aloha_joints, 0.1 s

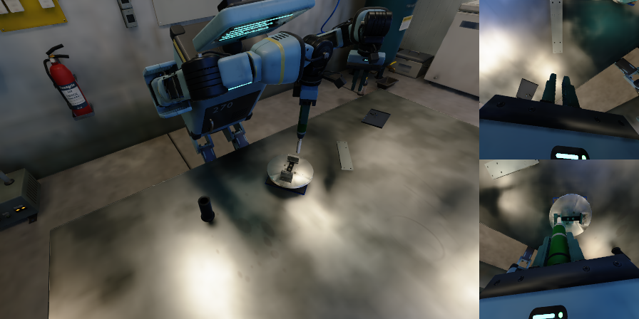R joints 147 -2 -92 83 115 -91 39, 431 92 249, 0 -1 -100, 72 -69 0, 29. L joints 154 72 -96 116 -70 108 -10, 409 372 266, 0 0 -100, -83 -56 0, 13. Torso joints 332. Base. Camera 894 -411 674, -65 35 -68, 52 85 -5
[2.691, 1.264, -1.673, 2.019, -1.221, 1.882, -0.179, 0.12, 2.566, -0.033, -1.603, 1.456, 2.011, -1.580, 0.678, 0.27, 0.332, 0.000, 0.000, 0.000]

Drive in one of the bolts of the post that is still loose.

[2.692, 1.263, -1.672, 2.019, -1.220, 1.883, -0.178, 0.12, 2.555, -0.057, -1.607, 1.463, 2.002, -1.560, 0.706, 0.00, 0.332, 0.000, 0.000, 0.000]
